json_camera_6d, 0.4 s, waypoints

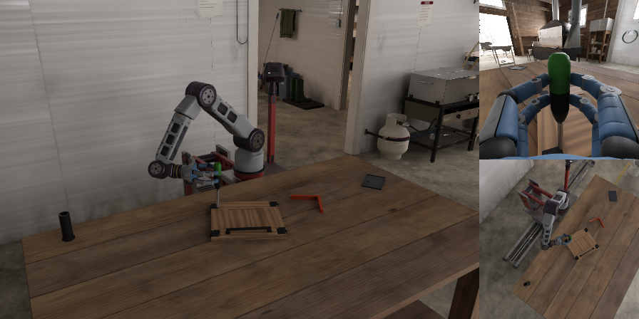R -97 63 1694, 98 8 -16, -18 37 -91, 24, tips 19 -19 146, 18 21 146, -18 21 145, -18 -20 146. Base. Camera 881, 0 -92 -38
{"arm": {"position": [-0.097, 0.063, 1.694], "rotation": [0.010, -0.926, -0.378, -0.179, 0.370, -0.912], "gripper": 0.024, "thumb": [0.019, -0.019, 0.146], "index": [0.018, 0.021, 0.146], "middle": [-0.018, 0.021, 0.145], "ring": [-0.018, -0.020, 0.146]}, "base": [0.000, 0.000, 0.000]}

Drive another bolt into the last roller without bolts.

{"arm": {"position": [-0.097, 0.065, 1.695], "rotation": [0.010, -0.925, -0.380, -0.179, 0.372, -0.911], "gripper": 0.010, "thumb": [0.018, 0.010, 0.130], "index": [0.017, -0.021, 0.121], "middle": [-0.019, -0.019, 0.122], "ring": [-0.019, 0.020, 0.123]}, "base": [0.000, 0.000, 0.000]}
